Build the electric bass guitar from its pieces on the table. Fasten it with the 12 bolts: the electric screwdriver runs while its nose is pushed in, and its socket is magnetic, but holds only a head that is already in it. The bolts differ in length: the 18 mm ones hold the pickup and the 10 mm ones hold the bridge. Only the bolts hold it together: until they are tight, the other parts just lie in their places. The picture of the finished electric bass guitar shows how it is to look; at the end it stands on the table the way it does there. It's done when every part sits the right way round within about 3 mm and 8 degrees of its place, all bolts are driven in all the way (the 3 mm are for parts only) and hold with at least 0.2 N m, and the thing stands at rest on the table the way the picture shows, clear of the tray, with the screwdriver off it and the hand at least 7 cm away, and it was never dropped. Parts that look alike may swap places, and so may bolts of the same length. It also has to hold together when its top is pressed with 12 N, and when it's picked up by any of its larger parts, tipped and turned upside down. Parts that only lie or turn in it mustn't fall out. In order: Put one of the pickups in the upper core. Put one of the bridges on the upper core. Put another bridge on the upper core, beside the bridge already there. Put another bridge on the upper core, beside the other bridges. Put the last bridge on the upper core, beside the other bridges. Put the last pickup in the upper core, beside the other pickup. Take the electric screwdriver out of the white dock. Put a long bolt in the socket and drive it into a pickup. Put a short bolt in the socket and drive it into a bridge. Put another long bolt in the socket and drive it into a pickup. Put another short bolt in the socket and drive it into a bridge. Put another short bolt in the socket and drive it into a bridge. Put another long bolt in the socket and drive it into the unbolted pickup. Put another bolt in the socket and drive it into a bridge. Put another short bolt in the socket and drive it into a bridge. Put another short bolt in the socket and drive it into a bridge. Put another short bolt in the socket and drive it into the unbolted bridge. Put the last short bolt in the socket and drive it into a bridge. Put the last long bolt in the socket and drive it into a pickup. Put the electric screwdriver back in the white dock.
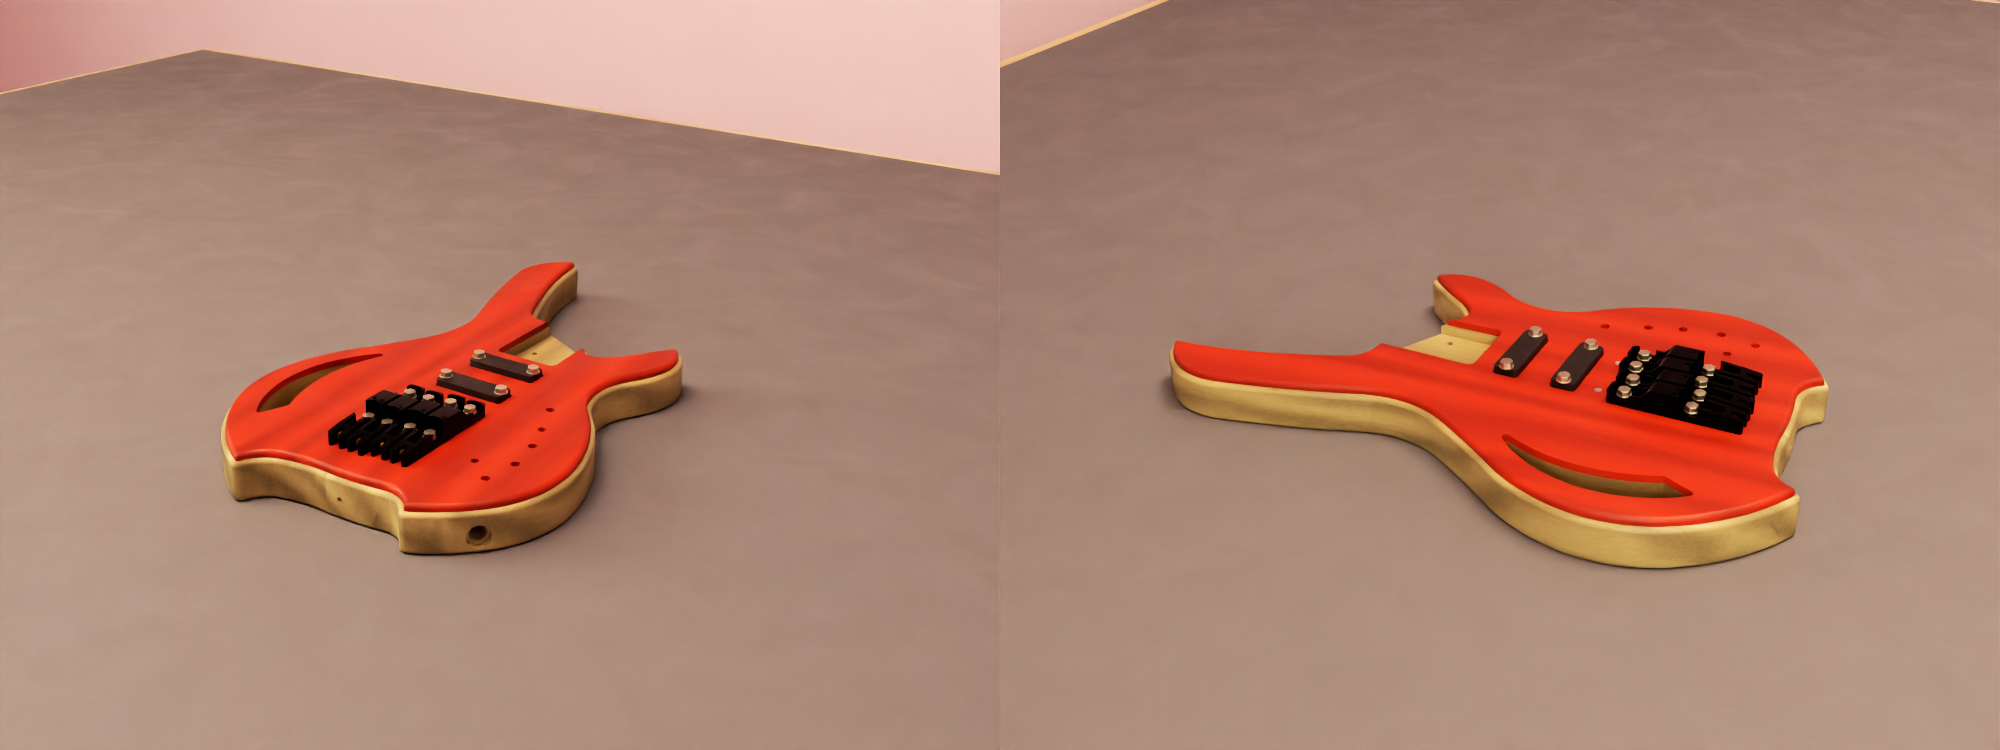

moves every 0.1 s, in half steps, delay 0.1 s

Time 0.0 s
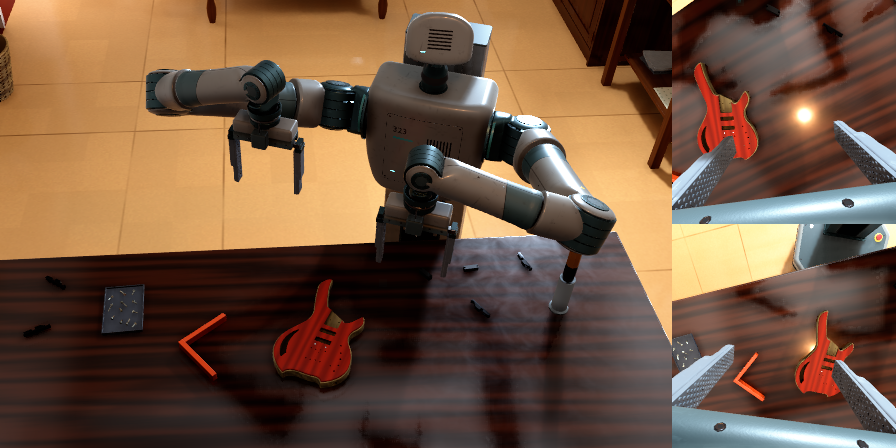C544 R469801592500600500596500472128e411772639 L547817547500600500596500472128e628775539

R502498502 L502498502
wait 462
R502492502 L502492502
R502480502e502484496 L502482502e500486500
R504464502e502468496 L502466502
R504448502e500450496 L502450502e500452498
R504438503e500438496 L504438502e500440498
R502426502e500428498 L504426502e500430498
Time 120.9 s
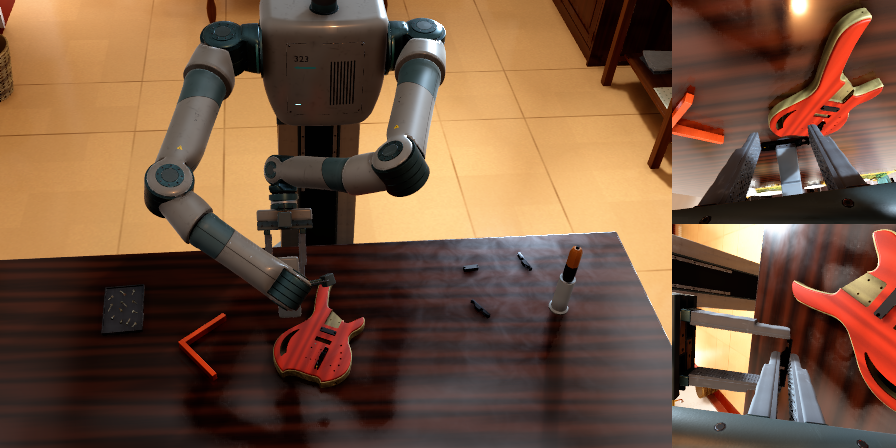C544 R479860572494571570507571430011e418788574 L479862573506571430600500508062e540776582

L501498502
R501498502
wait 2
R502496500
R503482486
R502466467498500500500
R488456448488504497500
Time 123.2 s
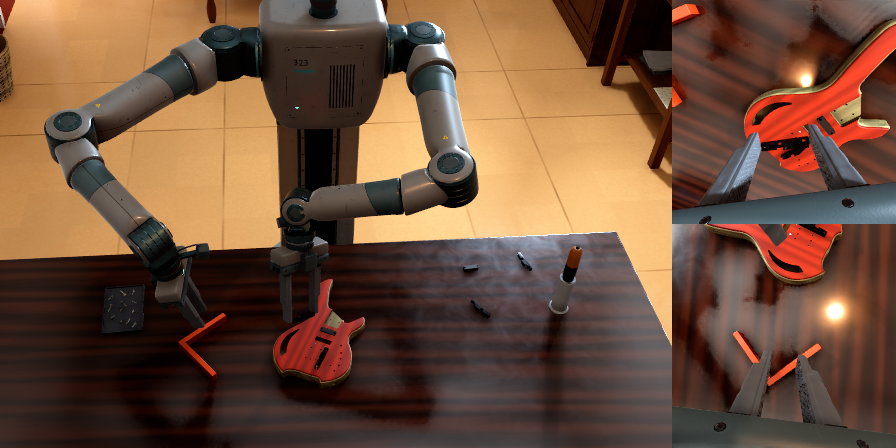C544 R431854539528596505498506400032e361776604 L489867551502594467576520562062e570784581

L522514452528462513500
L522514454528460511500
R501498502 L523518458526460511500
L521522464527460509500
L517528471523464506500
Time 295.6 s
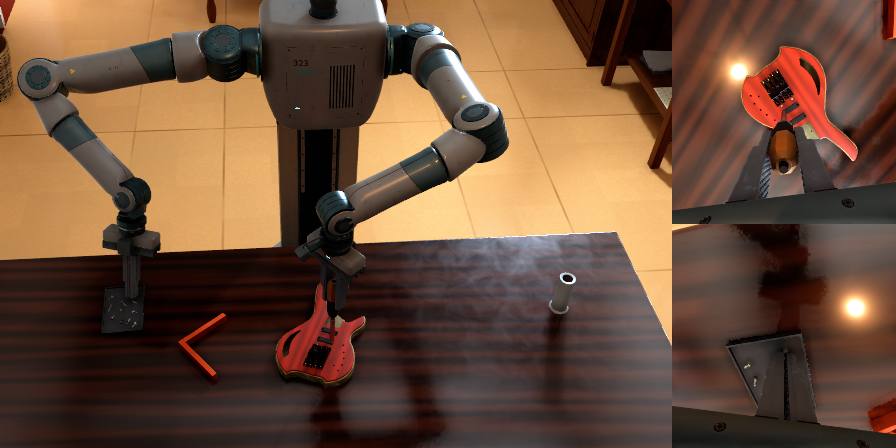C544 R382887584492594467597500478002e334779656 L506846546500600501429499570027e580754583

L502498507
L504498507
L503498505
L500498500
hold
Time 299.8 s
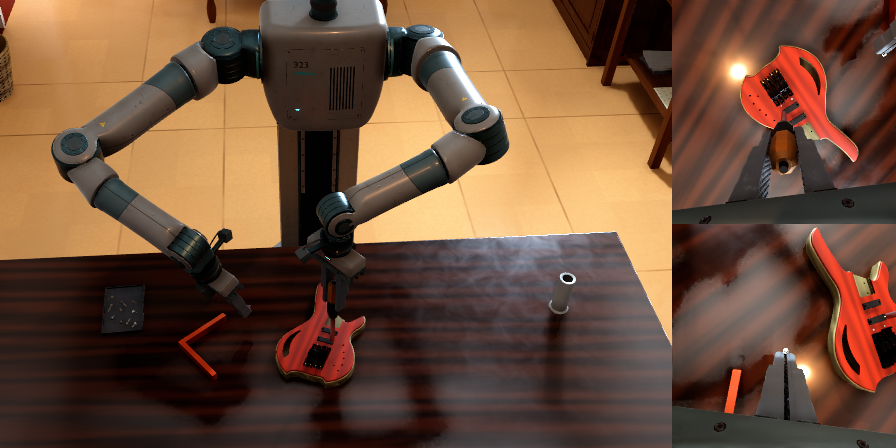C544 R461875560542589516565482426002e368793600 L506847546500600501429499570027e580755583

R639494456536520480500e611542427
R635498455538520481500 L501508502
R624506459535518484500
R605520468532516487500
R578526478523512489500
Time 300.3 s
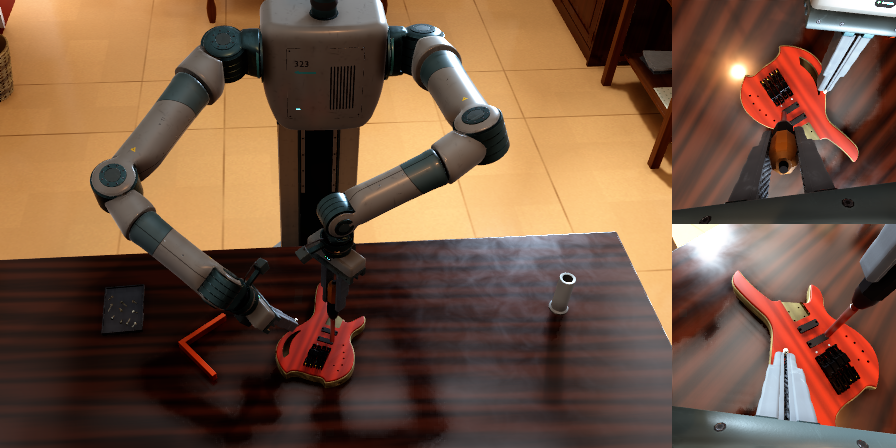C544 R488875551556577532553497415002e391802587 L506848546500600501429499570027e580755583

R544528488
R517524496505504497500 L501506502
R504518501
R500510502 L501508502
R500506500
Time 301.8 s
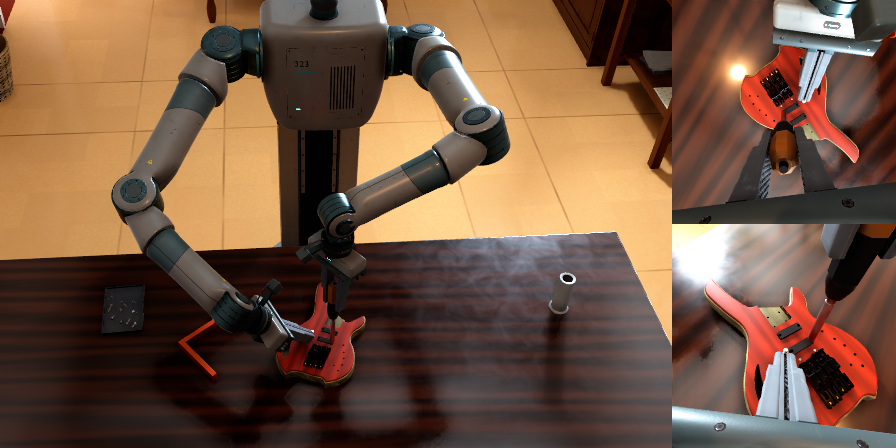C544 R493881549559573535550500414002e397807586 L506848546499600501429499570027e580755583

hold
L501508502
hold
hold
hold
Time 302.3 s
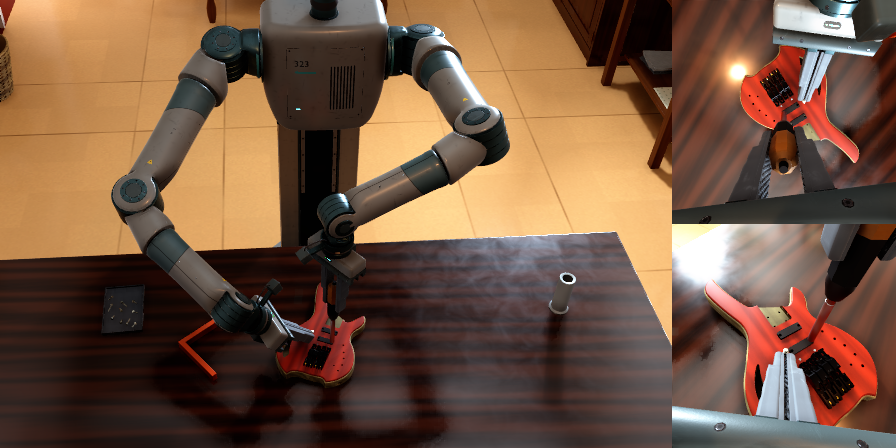C544 R493881549559573535550500414002e397807586 L506848546499600501429499570027e580755583

hold
hold
hold
hold
hold
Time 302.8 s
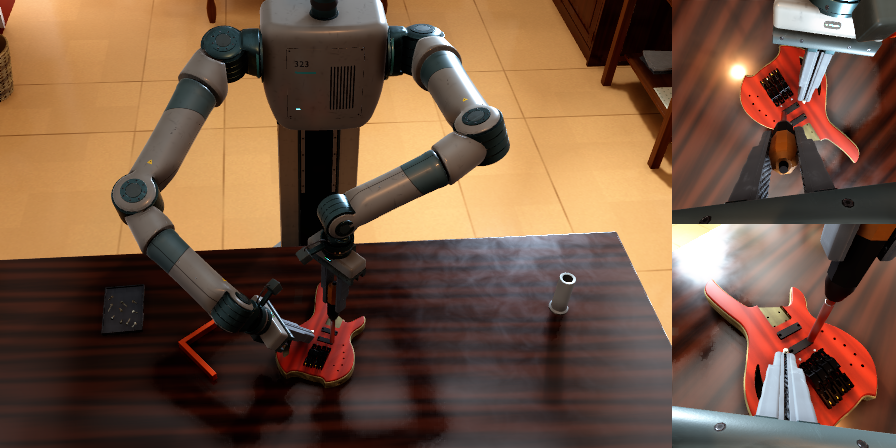C544 R493881549559573535550500414002e397807586 L506848546499600501429499570027e580756583

hold
hold
L501504502
L502498500
L502494500
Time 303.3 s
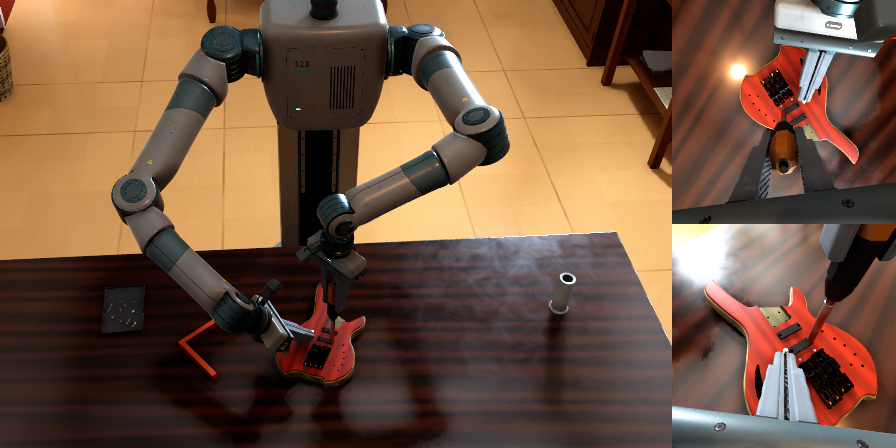C544 R493881549559573535550500414002e397807586 L506848546499600501428499570027e580755583

hold
L501498502
hold
hold
hold
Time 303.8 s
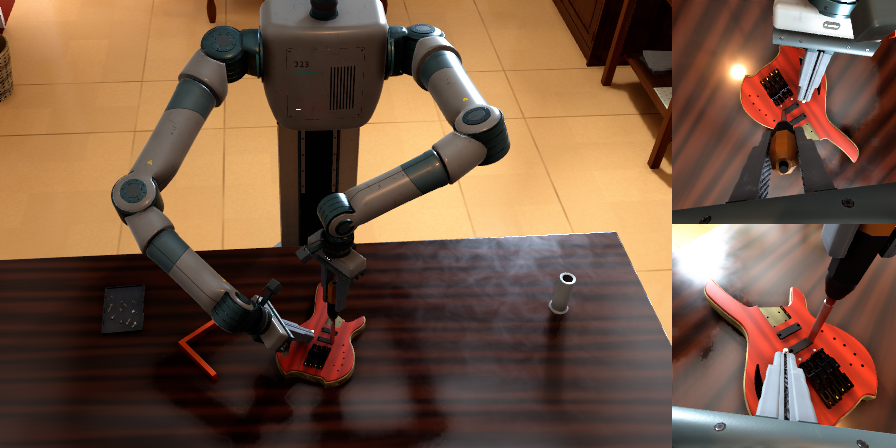C544 R493881549559573535550500414002e397807586 L506848546499600501429499570027e580755583

hold
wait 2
L501484502
L500464502499500504500
L493446502503500513500
L485440502508500527500
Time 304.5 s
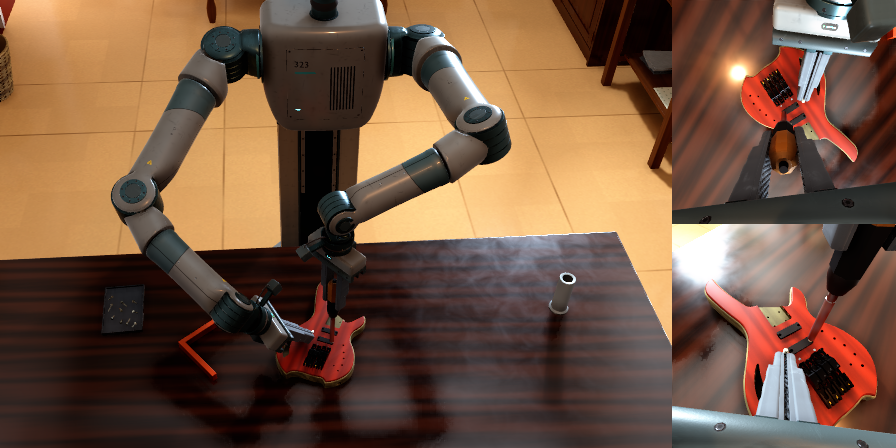C544 R493881549559573535550500414002e397807586 L506844546497600501429498570027e582753584

R495488503501500502500 L477448502511500538500
R486472499504502507500 L467454500512500544500
R465456500511504515500 L459458498511500546500
R441450504517508525500 L451462498511500546500e536548505
R419452513521510530500 L447468499511498546500
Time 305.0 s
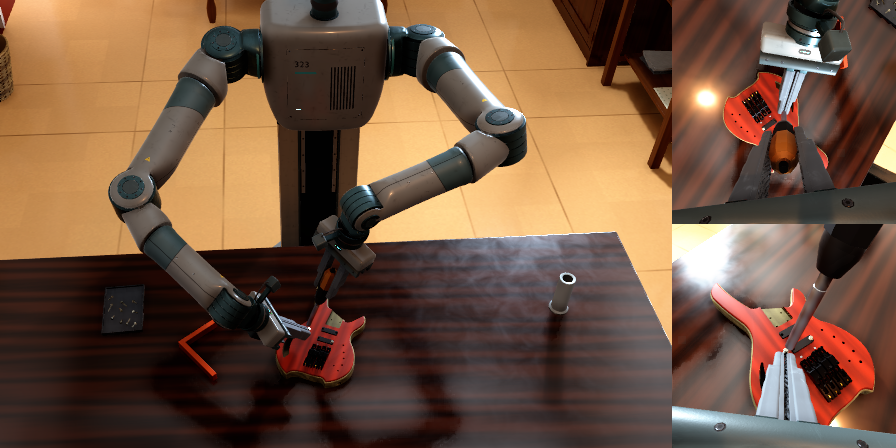C544 R488875549555575537548508413002e395802585 L499834546468594509433471569027e592759586

R403454515524510535500 L444472501511498546500
R397460516524512537500 L448484503510498544500
R399464516523512539500 L454492503509500539500
R410468513518510535500 L466502504507500529500
R425474512515508531500 L476508506
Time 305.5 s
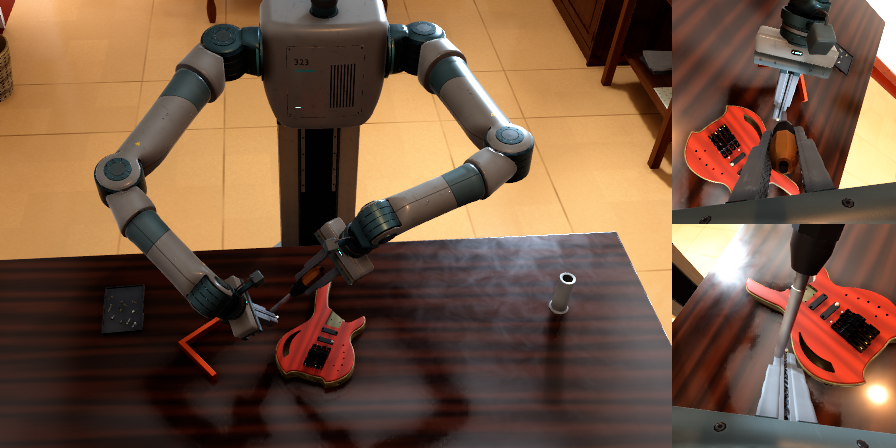C544 R468867551538580545535533412002e389791585 L488831546443580515445448565027e596772586

R449480508511506521500 L484510506
R470488505 L490508508
R489494503 L495504505
R498496501 L497502503500500502500
hold
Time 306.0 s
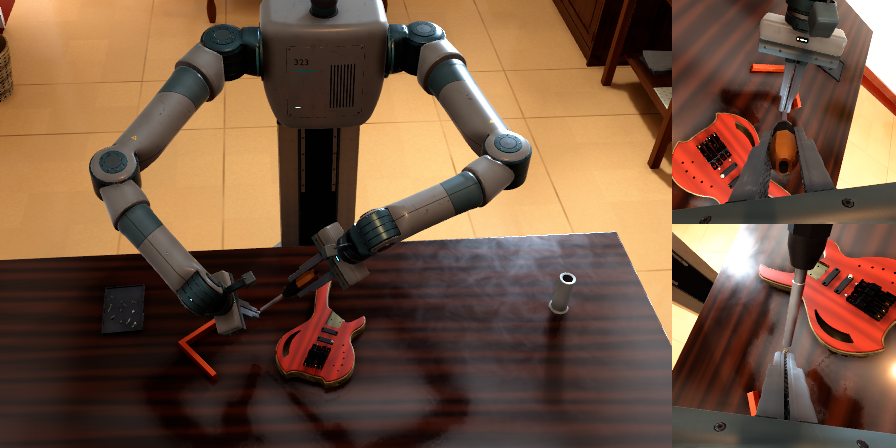C544 R461865552532581548529540413002e389788585 L486834546440579516446446565027e595774586

hold
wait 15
L500498502
L495502503
L493504502
L495504503
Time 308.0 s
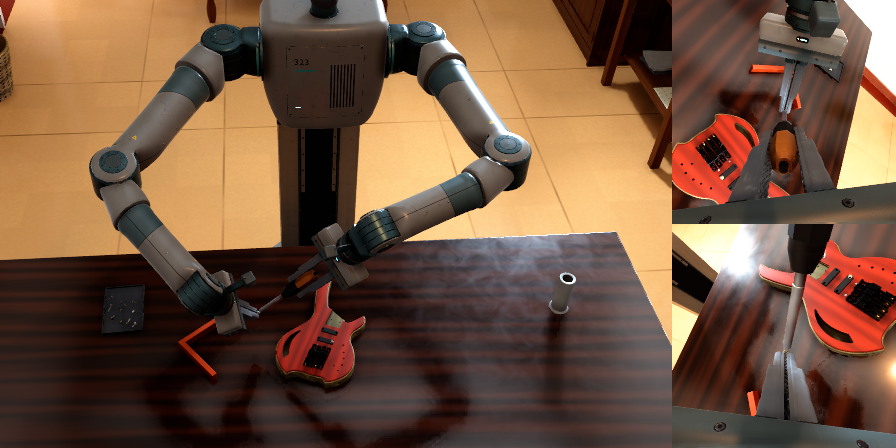C544 R461865552532581548529540413002e389788585 L485834546440578516446446565027e595775586

L497504503
hold
hold
hold
hold
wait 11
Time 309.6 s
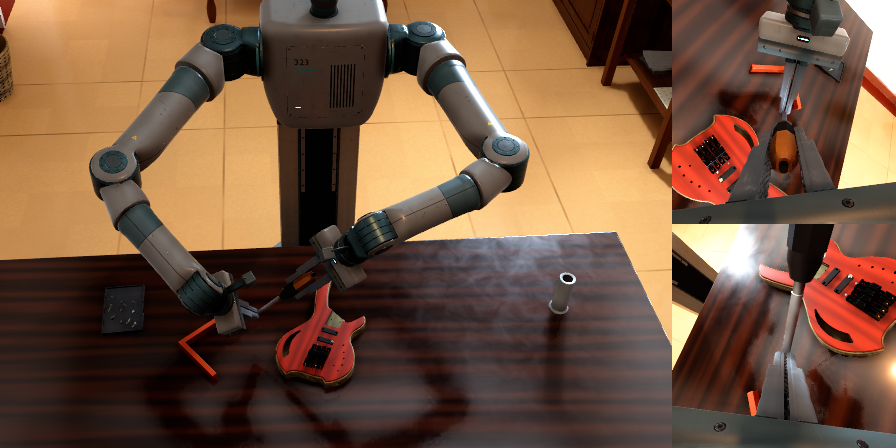C544 R461865552532581548529540413002e389788585 L485835546440578516446446565027e595776586

L500498502502498500500
L500498502511486499500
L500498502520474495500
L501498502531458491500
L501498502540446489500
L501498502546438489500
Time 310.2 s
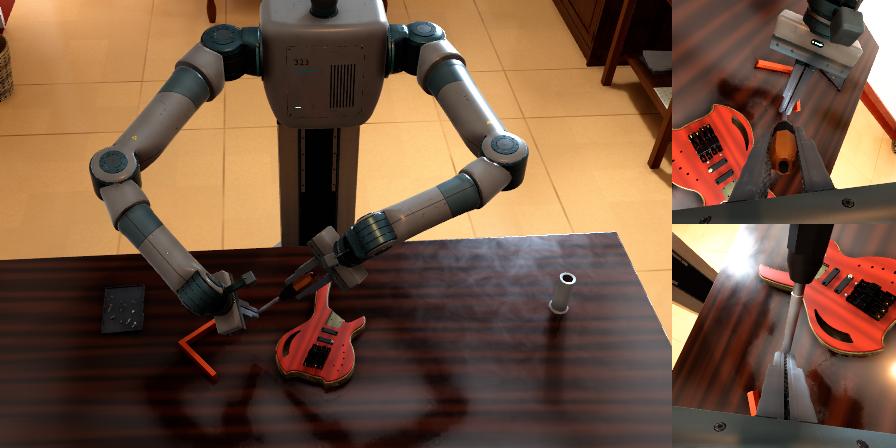C544 R461865552532581548529540413002e389788585 L484836546440578516433440543027e594774586

L501496502548436487500
L501496502548436487500
L501496502547436487500
L501496502547436487500
L501496502548436487500
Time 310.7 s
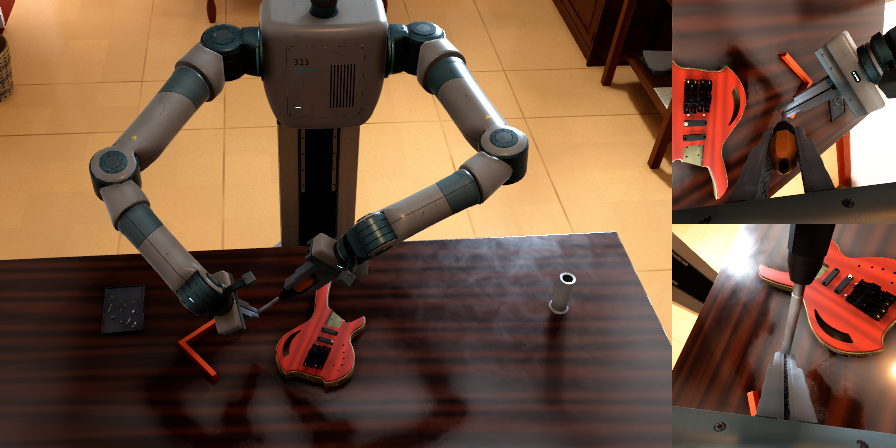C544 R461865552532581548529540413001e389788585 L484836546440578516420441486027e594769585

L501496502548436487500
L501496502542444488500
L501496502525468492500
L501498502505492497500
L501498502494508500500
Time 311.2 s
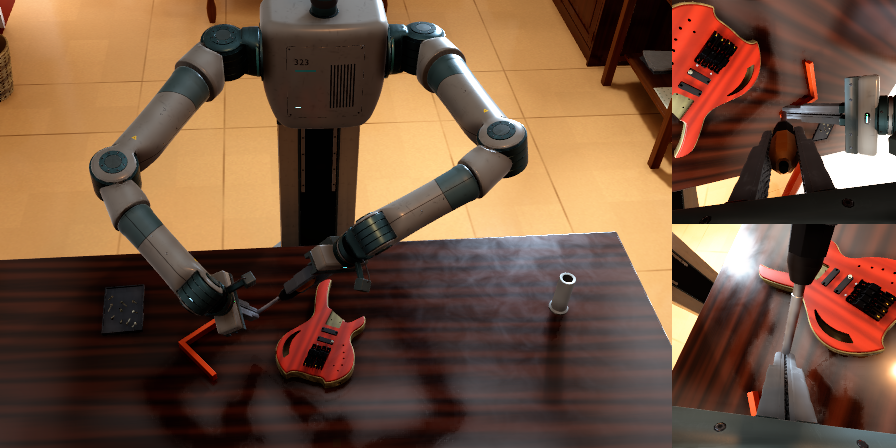C544 R461865552532581548529540413001e389788585 L484836546440578516428455448027e593765585

L501498502491512502500
hold
hold
hold
hold
hold
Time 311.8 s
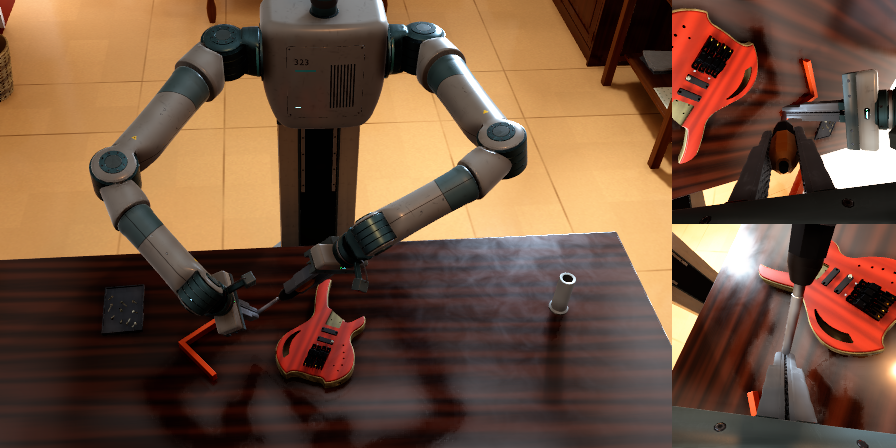C544 R461865552532581548529540413001e389788585 L484836546440578516425452454027e593766585

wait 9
R501498502500500500514
R501498502500500500508
hold
hold
hold
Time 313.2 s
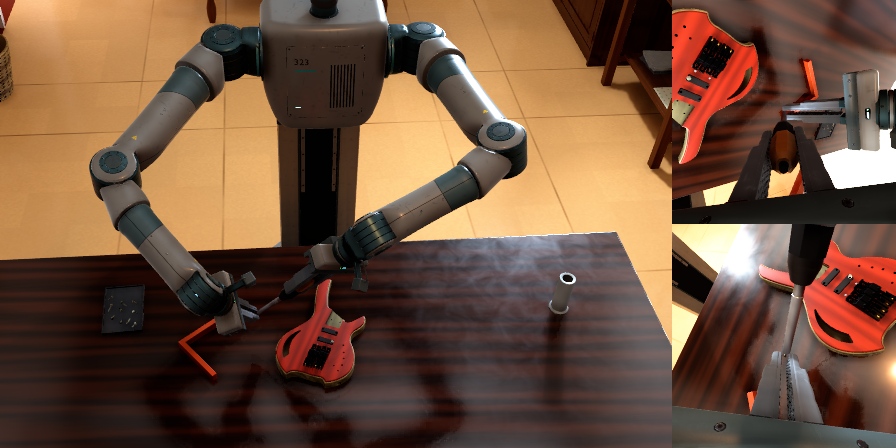C544 R461865552532581548529540413008e389788585 L484836546440579516425452454027e592766585

hold
R494492499500502502500 L508490502
R484480490499504504500 L519476499499500496500
R467472484500512510500 L533470492495500486500
R454474485500522516500 L542474482492500473500
R442484492502530523500 L544488474489500462500e456430493
R438494501502536525500 L543498467488500458500
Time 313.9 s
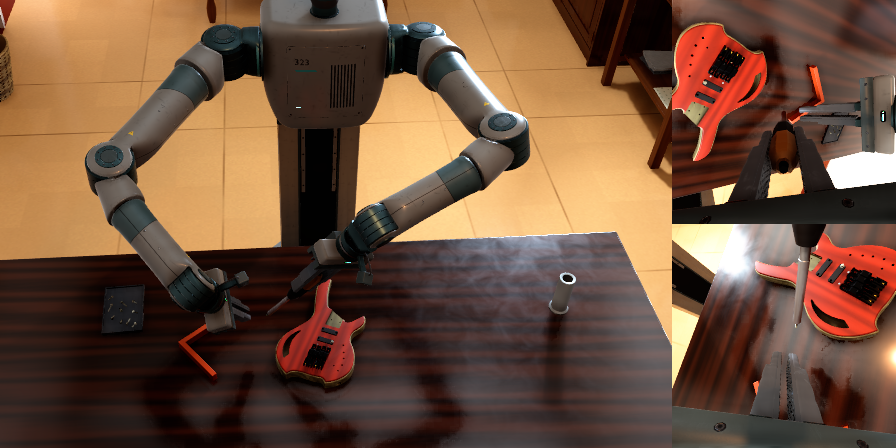C544 R454861549530584545517542411008e385784586 L490832543450586513420460455027e591757585

R435500506501538527500 L542506465486500455500
R435504513501540527500 L542514463487500453500
R436504515500540527500 L542520465487500453500
R438506516500540527500 L539526466487500453500
R440508516500540525500 L532528473488500458500
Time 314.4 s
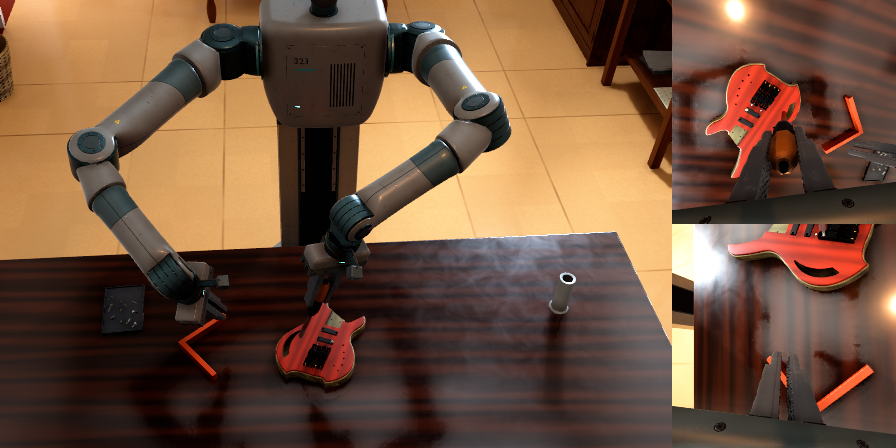C544 R440862551526589538483543411008e375780593 L498836535481598505411485458027e576746583

R440510518500540525500 L525528482489500462500
R439512520498540524500 L517526488490500473500
R439512520499542522500 L509524496496500484500
R441512520497542522500 L504518499
R441512520497542522500 L503514503
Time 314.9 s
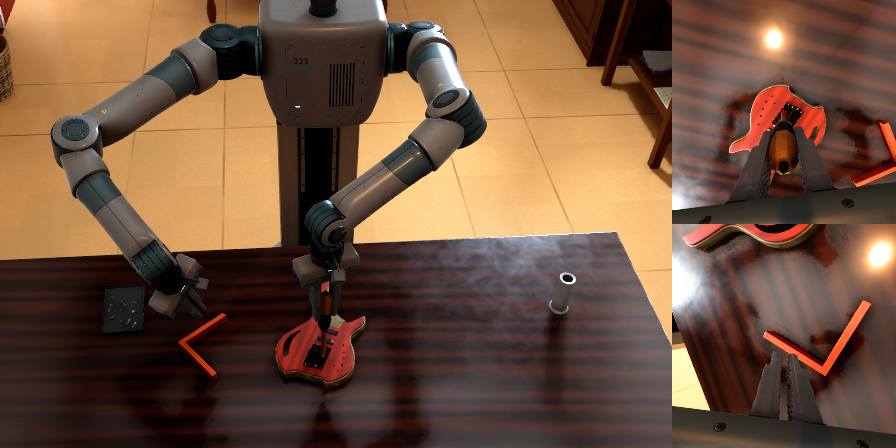C544 R427866554521593530450537421008e365777600 L501842532500600500409500458027e565745582

R443512521497542522500 L501508502
R441512522497542520500e467488535 L501504504
R439514520495544519500 L499500504498500500500
R437512519496544517500
R439512520494544517500
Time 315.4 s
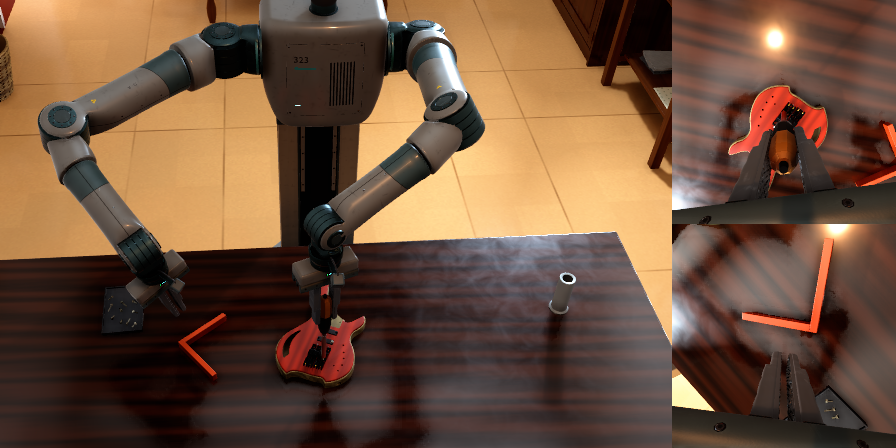C544 R415869558515596522424525441008e357775609 L501844533500600500409500458027e565746582

R439512520494544517500
R442512518494544517500
R442514518494544517500
R441516520492544515500
R441518520492544515500
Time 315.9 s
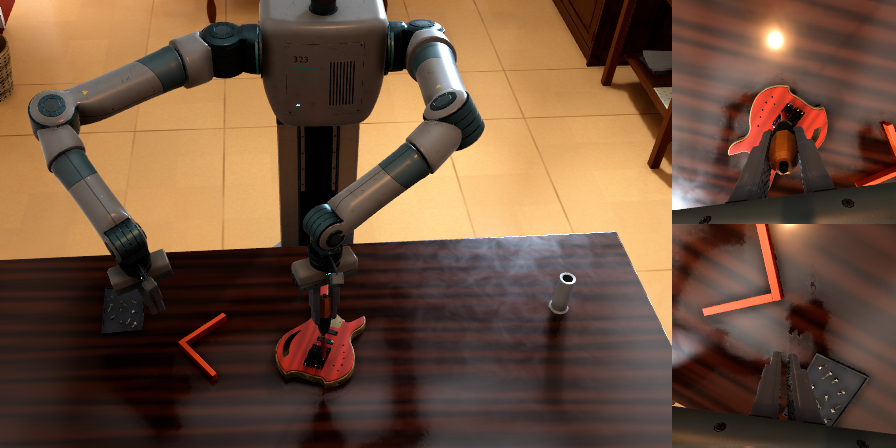C544 R402872561509599513406513467008e350774618 L501844533500600500409500458027e565746582

R441520520491544512500
R443522521491546512500
R446524519491546512500 L503496503
R446526518489546512500
R455528516489542510500
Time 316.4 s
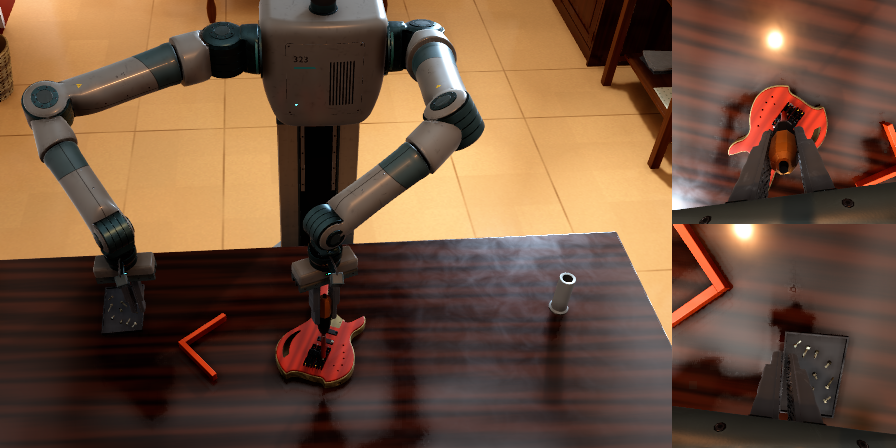C544 R390877565504600505400504500008e345775627 L501844533500600500409500458027e565746582

R466532512490536508500
R478532507493526504500
R488528505
R495522503500506502500
R500512502500502502500
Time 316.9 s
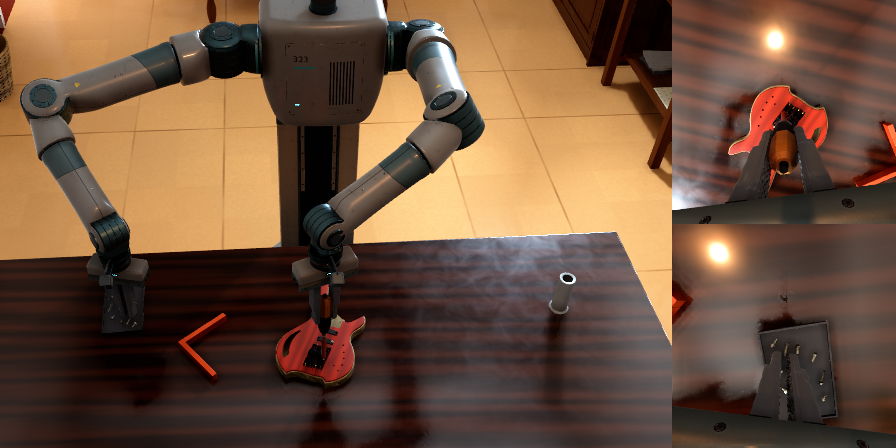C544 R384884566501600500402501517008e343777631 L501844533500600500409500458027e565746582

R501506502
R501504502
hold
hold
hold
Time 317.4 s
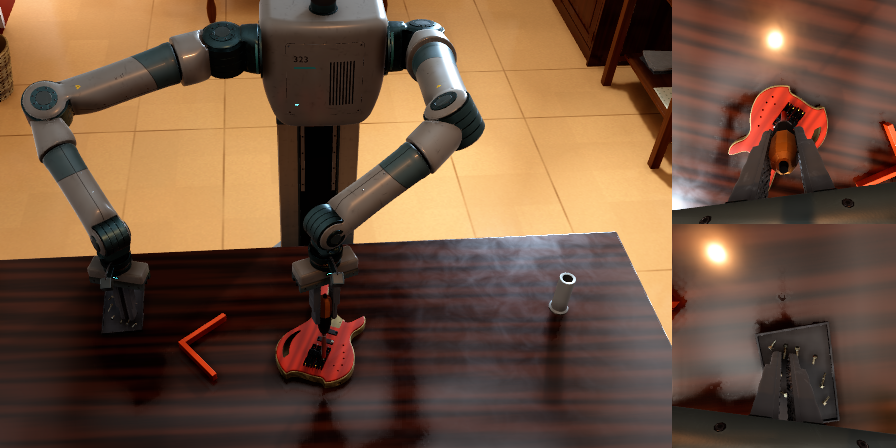C544 R384886566500600500402500518008e343778630 L501844533500600500409500458027e565746582

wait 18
R501500502 L501498502
R501504502 L499500504
R501508502 L499504504
R501508502 L501504502
R501508502 L503504503
R502506500 L503502503
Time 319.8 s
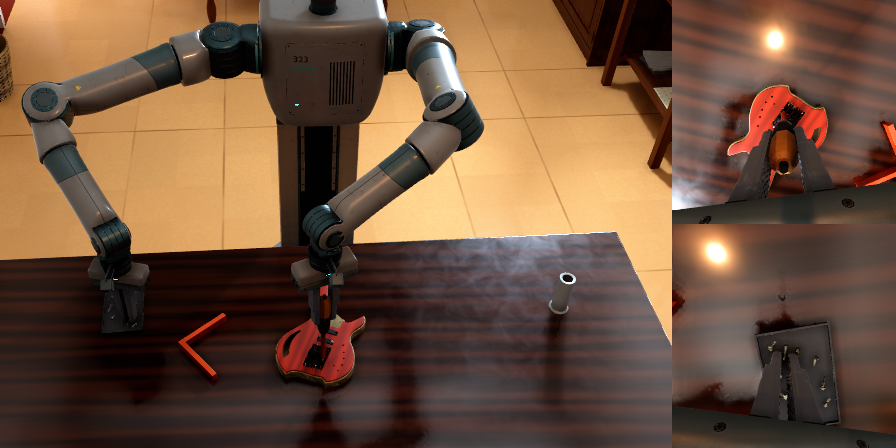C544 R384887566500600500402500518008e344778630 L501845533500600500409500458027e565746582

L503502503
hold
R501502502
hold
R501498502500500500492
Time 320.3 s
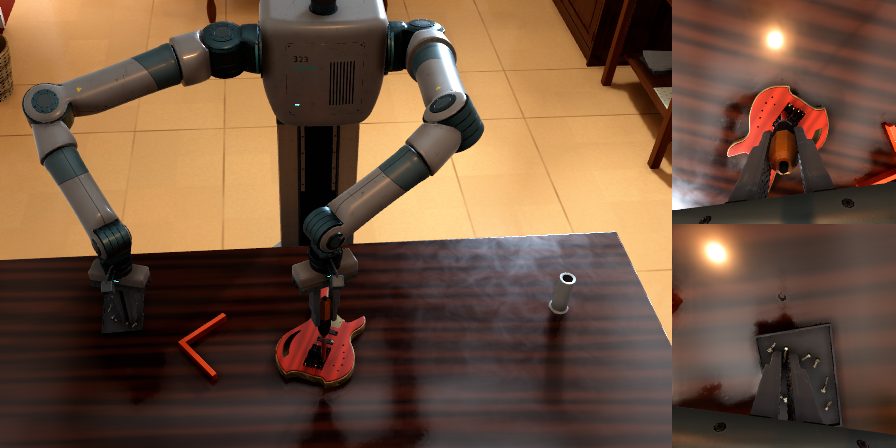C544 R385888566500600500402500518008e344779629 L501846533500600500409500458027e565747582

hold
hold
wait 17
L501498502
L501500502
L500500500
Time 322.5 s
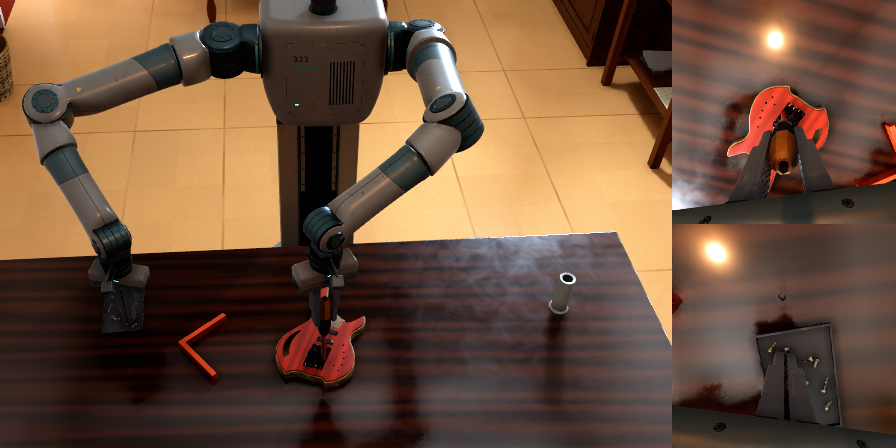C544 R385888566500600500402500518002e344779629 L501846533500600500409500458027e565747582

L500500498
hold
L500500500
hold
L502500500
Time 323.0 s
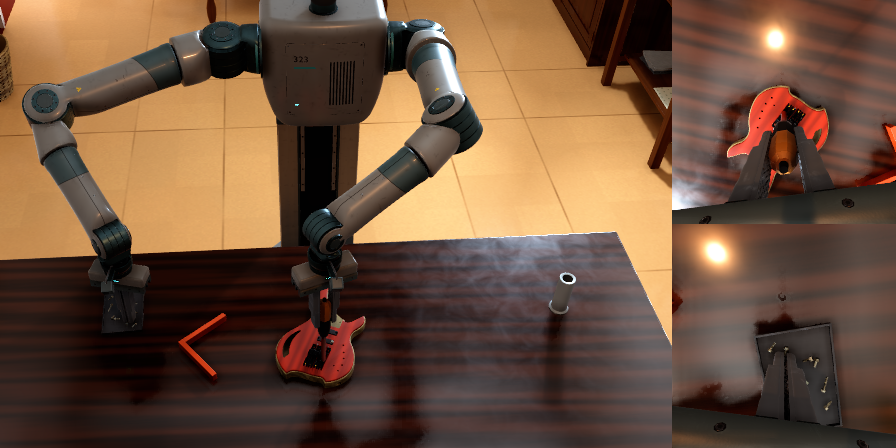C544 R385888566500600500402500518002e344779629 L501846532500600500409500458027e564748582

hold
hold
hold
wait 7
L501498502
L503498505
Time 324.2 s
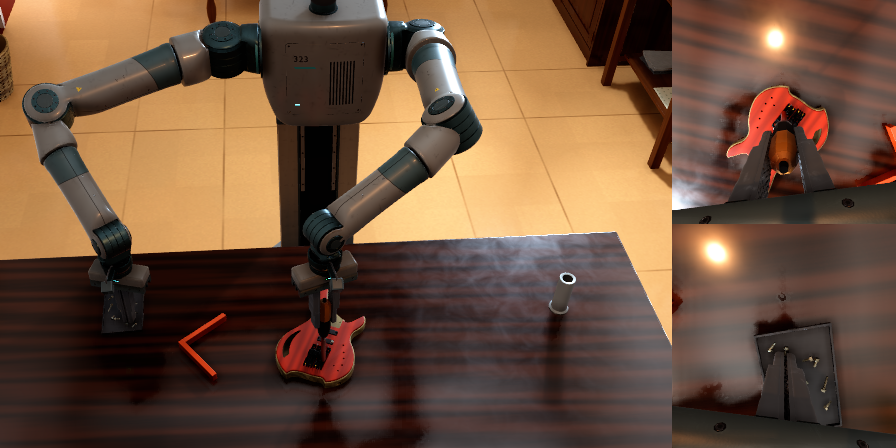C544 R384888566500600500402500518002e344779629 L501846532500600500409500458027e564748581

L502498507
L504498507
L503498505
L500498502
L500498500
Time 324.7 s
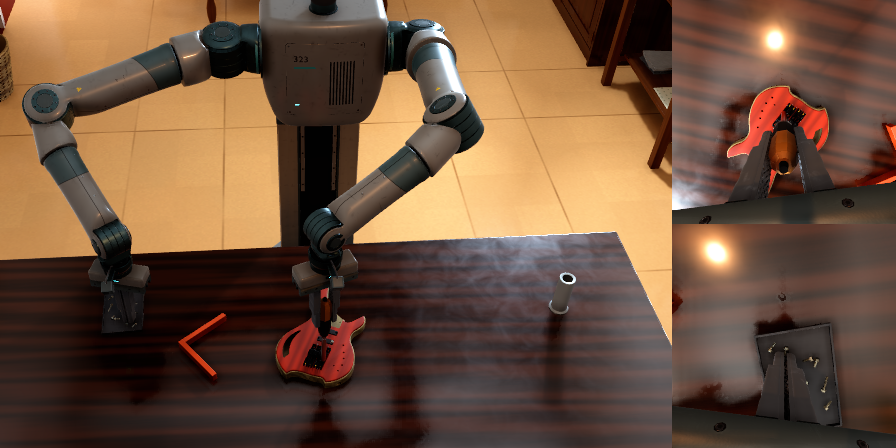C544 R384888566500600500402500518002e344779629 L501847533500600499409500458027e565747582

L504498501
L503498505
L502498507
L501498504
L502498500
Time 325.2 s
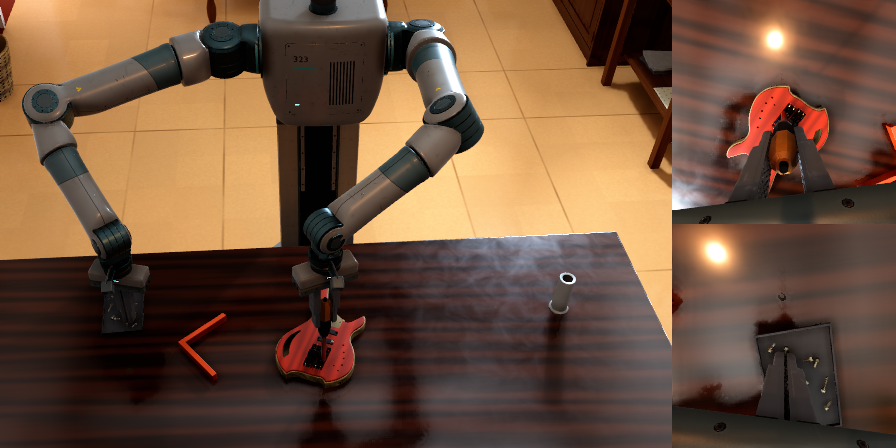C544 R385888566500600500402500518002e344779629 L501847533500600499409500458027e565747582

hold
L504498501
L503498505
hold
hold
